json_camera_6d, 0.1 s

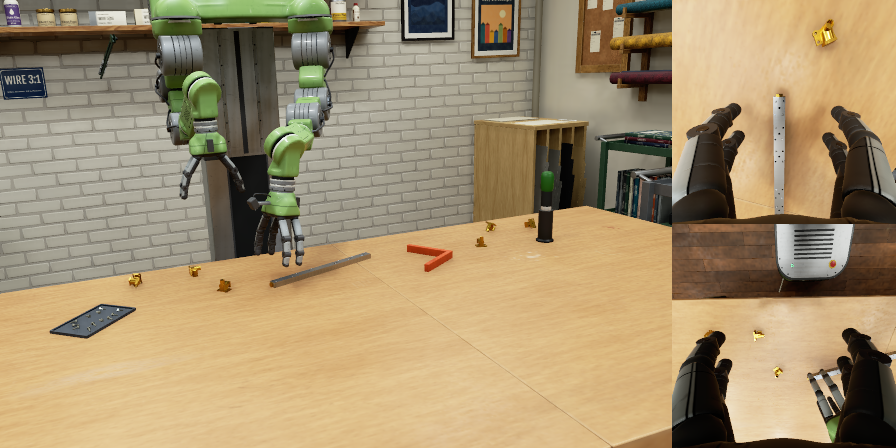R -321 -89 1520, 5 97 25, 93 -13 34, 126, tips 18 -74 147, 18 74 147, -18 74 147, -18 -74 147. L -137 70 1393, -7 99 16, -63 -17 76, 104, tips 18 62 150, 18 -58 151, -18 -58 151, -18 58 151. Base. Camera 1242, -5 -97 -25
{"right": {"position": [-0.321, -0.089, 1.520], "rotation": [-0.361, -0.215, 0.908, 0.931, -0.135, 0.338], "gripper": 0.126, "thumb": [0.018, -0.074, 0.147], "index": [0.018, 0.074, 0.147], "middle": [-0.018, 0.074, 0.147], "ring": [-0.018, -0.074, 0.147]}, "left": {"position": [-0.137, 0.070, 1.393], "rotation": [-0.776, 0.044, -0.630, -0.627, -0.165, 0.761], "gripper": 0.104, "thumb": [0.018, 0.062, 0.150], "index": [0.018, -0.058, 0.151], "middle": [-0.018, -0.058, 0.151], "ring": [-0.018, 0.058, 0.151]}, "base": [0.000, 0.000, 0.000]}

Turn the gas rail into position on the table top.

{"right": {"position": [-0.321, -0.089, 1.520], "rotation": [-0.360, -0.213, 0.908, 0.932, -0.133, 0.339], "gripper": 0.126, "thumb": [0.018, -0.074, 0.147], "index": [0.018, 0.074, 0.147], "middle": [-0.018, 0.074, 0.147], "ring": [-0.018, -0.074, 0.147]}, "left": {"position": [-0.098, 0.072, 1.425], "rotation": [-0.773, 0.101, -0.627, -0.634, -0.165, 0.755], "gripper": 0.076, "thumb": [0.018, 0.049, 0.151], "index": [0.018, -0.039, 0.152], "middle": [-0.018, -0.039, 0.152], "ring": [-0.018, 0.039, 0.152]}, "base": [0.000, 0.000, 0.000]}
